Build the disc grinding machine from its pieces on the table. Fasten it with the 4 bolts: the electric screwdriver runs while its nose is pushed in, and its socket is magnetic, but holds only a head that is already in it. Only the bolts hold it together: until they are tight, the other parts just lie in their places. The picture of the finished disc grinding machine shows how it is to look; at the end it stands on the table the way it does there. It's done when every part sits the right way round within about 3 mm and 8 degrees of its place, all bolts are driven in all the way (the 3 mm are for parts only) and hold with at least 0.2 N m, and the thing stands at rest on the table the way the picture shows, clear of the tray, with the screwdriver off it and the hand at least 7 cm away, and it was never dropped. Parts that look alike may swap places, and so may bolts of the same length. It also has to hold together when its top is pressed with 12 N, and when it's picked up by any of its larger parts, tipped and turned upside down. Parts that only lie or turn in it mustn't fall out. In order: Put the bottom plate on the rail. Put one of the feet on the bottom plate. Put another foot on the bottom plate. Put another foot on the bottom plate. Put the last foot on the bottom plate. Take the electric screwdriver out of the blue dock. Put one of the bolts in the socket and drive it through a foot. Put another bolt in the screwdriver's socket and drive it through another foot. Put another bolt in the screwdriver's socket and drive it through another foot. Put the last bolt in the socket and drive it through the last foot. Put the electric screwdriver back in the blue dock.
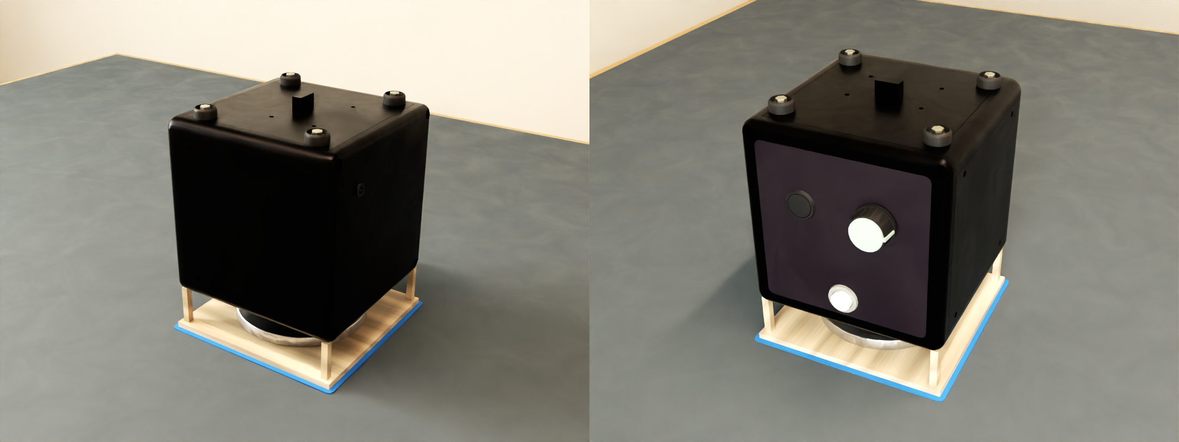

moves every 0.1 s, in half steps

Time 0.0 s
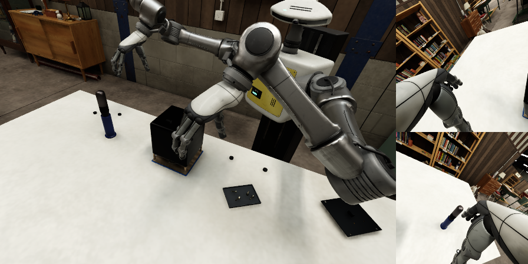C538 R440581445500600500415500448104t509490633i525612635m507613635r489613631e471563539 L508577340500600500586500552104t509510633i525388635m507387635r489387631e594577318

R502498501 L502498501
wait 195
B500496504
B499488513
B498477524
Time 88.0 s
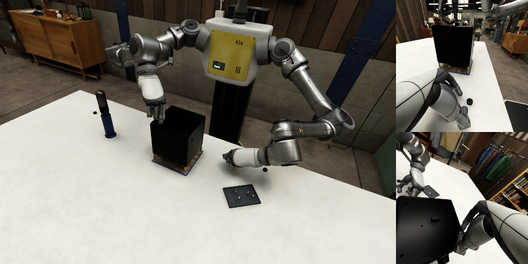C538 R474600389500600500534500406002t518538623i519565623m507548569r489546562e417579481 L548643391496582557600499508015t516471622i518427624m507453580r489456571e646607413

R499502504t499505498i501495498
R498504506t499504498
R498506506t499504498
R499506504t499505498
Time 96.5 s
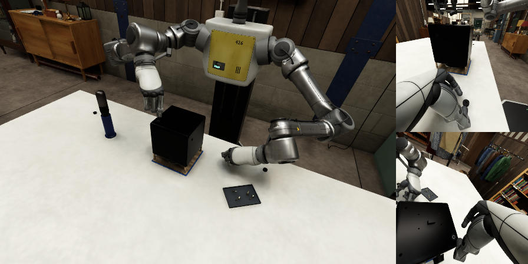C538 R472592390500600500534500406015t516529622i518573623m507547580r489543571e416575481 L547644395496582557600499508015t516471622i518427624m507453580r489456571e647608414

L496510522
L499514515
L499514508
L499512504
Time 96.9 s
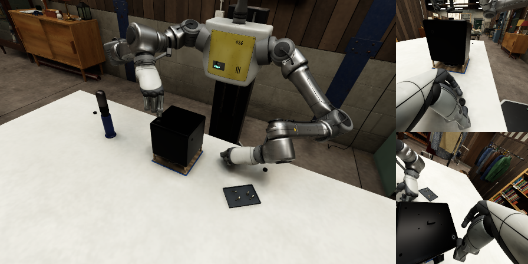C538 R472592390500600500534500406015t516529622i518573623m507547580r489543571e416575481 L547647397496582557600499508015t516471622i518427624m507453580r489456571e647610415

L499508502
hold
L499500502
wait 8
Lt500499500
hold
Lt501497500i500502500
Lt501495500i500505500
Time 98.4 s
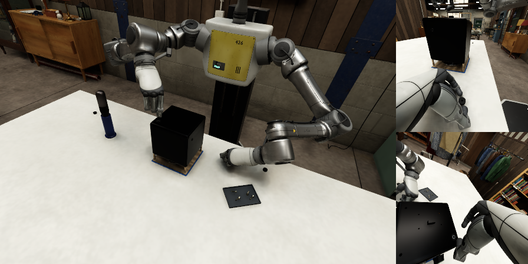C538 R472592390500600500534500406015t516529622i518573623m507547580r489543571e416575481 L547648397496582557600499508014t516471622i518427623m507453580r489456571e647611415

hold
Lt500496500i500505500
Lt501496500i501505500
Lt501496500
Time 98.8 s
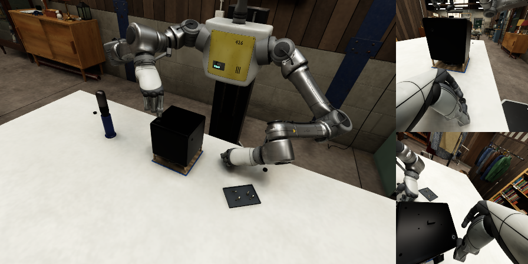C538 R472592390500600500534500406015t516529622i518573623m507547580r489543571e416575481 L547648397496582557600499508006t517465622i518433624m507453580r489456571e647611415

Lt500500501i499500500
Lt500498499i500502499m500500499r500500499
Lt500496498i500504498m500500496r500500497
Lt500495498i501505498
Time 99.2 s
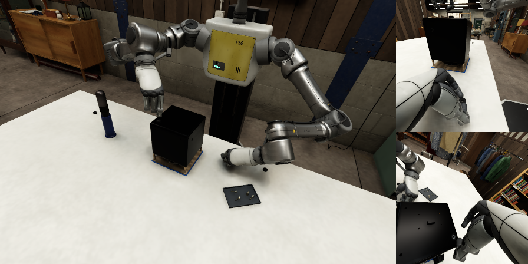C538 R472592390500600500534500406015t516529622i518573623m507547580r489543571e416575481 L547648397496582557600499508005t517464622i518434623m507452579r489456570e647611415

Lt500496499m500500497r500500497
Lm500500497r500500497
Lm500500497r500500497
L499496502t500496499m500500497r500500497
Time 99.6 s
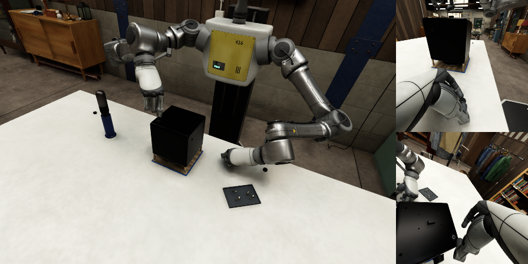C538 R472592390500600500534500406015t516529622i518573623m507547580r489543571e416575481 L547648397496582557600499508004t517464622i519435623m507452574r489456566e647611415

L501494503t500496499m500500497r500499498
L501490503t500496499m500500497r500499498
L502484501494502504500
L500480500486508514500r500499499e510494502
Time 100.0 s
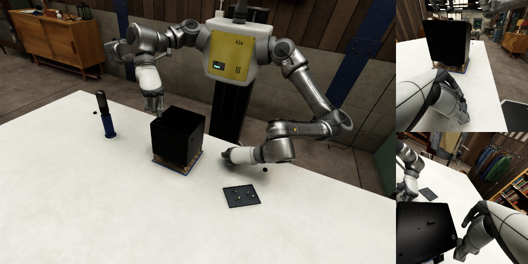C538 R472592389500600500534500406015t516529622i518573623m507547580r489543571e416575481 L547647397495583556600501507004t517464622i519435623m507452571r489455563e648610415

L499482502476512523500
L500484504470516529500
L502486505465518532500
L502488505462520533500
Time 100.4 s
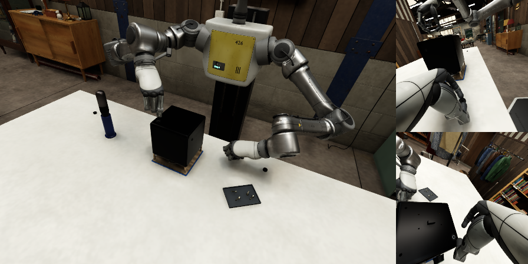C538 R472592390500600500534500406015t516529622i518573623m507547580r489543571e416575481 L547644396482591538597522493004t517464622i519435623m507452571r489455563e653611419

L502490507461522530500
R499498502 L502490507460522528500
L502492505460520528500
L502494505458520527500
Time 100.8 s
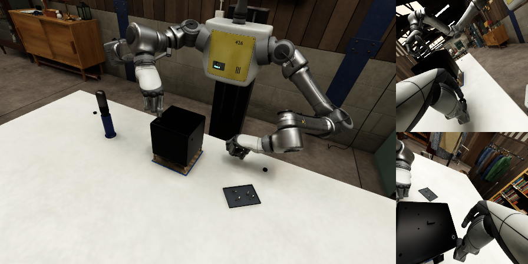C538 R472592389500600500534500406015t516529622i518573623m507547580r489543571e416575480 L546642396465593514587537469003t517463622i519435623m507452571r489455563e657615426

L502496505457522524500
L502500507456520522500
L502504507454518519500
L504504508452518518500
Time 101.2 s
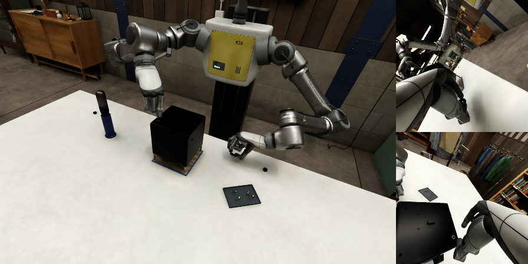C538 R472592389500600500534500406015t516529622i518573623m507547580r489543571e416575480 L546642396450586489574536444003t517463622i519435623m507452571r489455563e660619432

L505508508453518517500
L505510508452516514500t500497499
L504512508453516512500
L504514508453514512500
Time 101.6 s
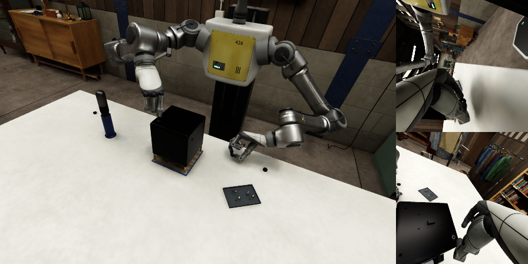C538 R472592390500600500534500406015t516529622i518573623m507547580r489543571e416575480 L547644396437571468562521424003t517463622i519435623m507452571r489455563e663623440

L503514510458512510500
L502512507470506506500
L501510503484502503500
L500508500
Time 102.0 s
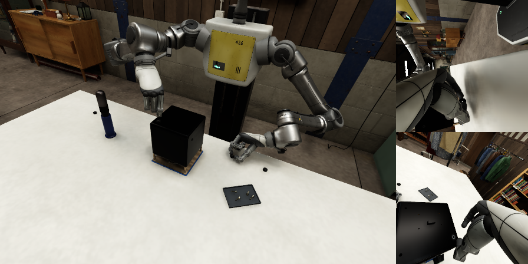C538 R472592390500600500534500406015t516529622i518573623m507547580r489543571e416575480 L547646396431558457556505418003t517463622i519435623m507452571r489455563e664625446

L499508502
L500508504
L500506504t500498499i500502499
L501504503t500499500i500501500
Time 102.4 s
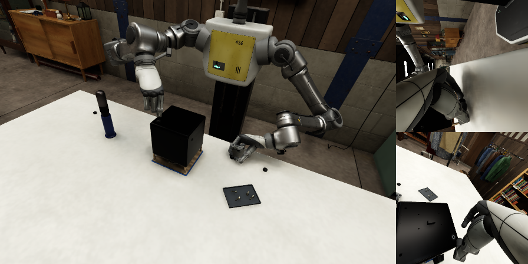C538 R472592390500600499534500406015t516529622i518573623m507547580r489543571e416575480 L547648396431558456557505418003t517463622i519435623m507452571r489455563e664626447

L503502503t500501500i500499500
L505502504
L504500506t500502500i500499500
Li500498500
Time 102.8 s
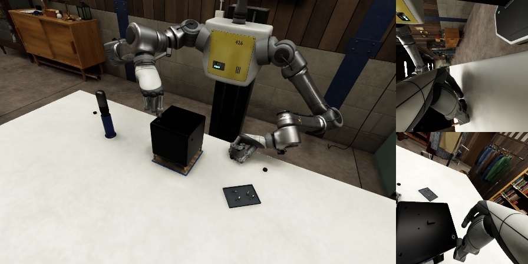C538 R472592390500600500534500406015t516529622i518573623m507547580r489543571e416575480 L548648397431558456557505418004t517464621i519434623m507452571r489455563e665626447

L499500502t499505500i499496500
L493498497t498508501i499494500m500501504r500501503
L485494490t498509501m500500506r500501505
L480492486t499507501m500500507r500501506
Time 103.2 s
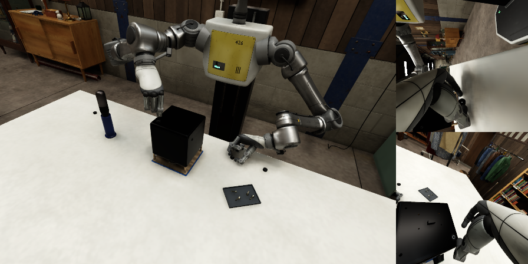C538 R472592390500600500534500406015t516529622i518573623m507547580r489543571e416575480 L546648396431558457557505418014t516471622i518429623m507453574r489456566e663626445

L478490483t500502500m500500505r500501505
L485490482t500499500
L496492483t500498500m500500502
L507494481t500498500r500500501
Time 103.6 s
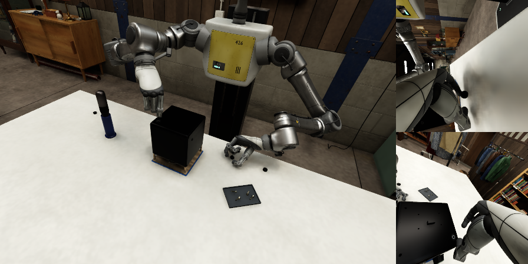C538 R472592389500600500534500406015t516529622i518573623m507547580r489543571e416575480 L543646392431559457556505418016t516473622i518428623m507453579r489457570e660626441

L515498482
L517498494
L516498504
L514498509
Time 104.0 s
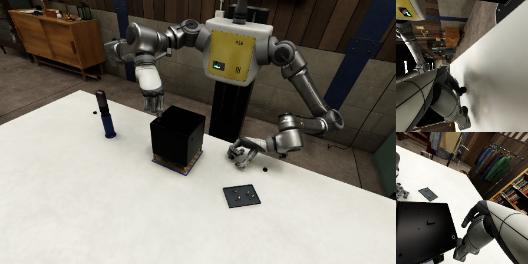C538 R472592389500600500534500406015t516529622i518573623m507547580r489543571e416575480 L547646389431558457557505418015t516472622i518428623m507453580r489456571e662625442

L513498511
L513496511
L514492509
L508484507
